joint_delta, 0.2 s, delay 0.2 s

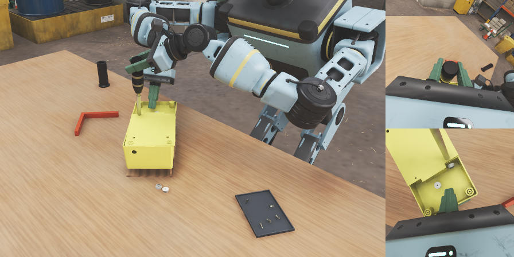R joints 124 58 -95 129 -112 66 -134, 492 -191 110, 43 23 -88, 49 -87 1, 0. L joints 111 12 -64 93 -121 51 34, 593 -137 287, 47 -78 -42, -78 -58 21, 32. Torso joints 334. Base. Camera 1160 668 656, -61 -61 -51, -71 70 0

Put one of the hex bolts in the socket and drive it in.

R488495489490495497499500 L505497501487516507493514 B500500500
